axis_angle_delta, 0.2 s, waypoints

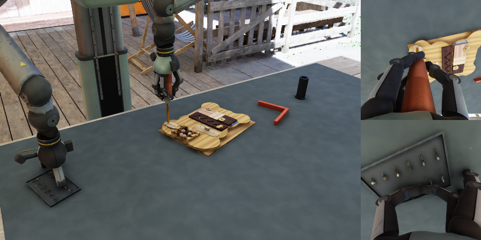R 494 -374 0, -9 0 -100, -100 0 9, 0, tips 0 -9 125, 23 88 139, 0 7 128, -23 88 139. L 407 62 149, 1 5 -100, 0 100 5, 27, tips 0 16 144, 23 -1 146, 0 -28 146, -23 -2 146. Base. Camera 1332 -454 644, -74 45 -50, 52 85 0

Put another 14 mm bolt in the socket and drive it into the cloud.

right position: -0.3 -0.1 0.4; rotation: -0.11 -0.99 0.10 0.1; gripper: 0.2; thumb: 0.0 0.0 0.2; index: 0.0 -0.7 0.4; middle: 0.0 -0.2 0.0; ring: 0.0 -0.8 0.4
left position: 0.0 -0.1 -0.2; rotation: -0.83 0.54 0.11 0.8; gripper: 1.2; thumb: 0.0 -1.9 -0.9; index: 0.0 0.0 0.0; middle: 0.0 2.5 -0.9; ring: 0.0 0.2 -0.1
base: 0.0 0.0 0.0
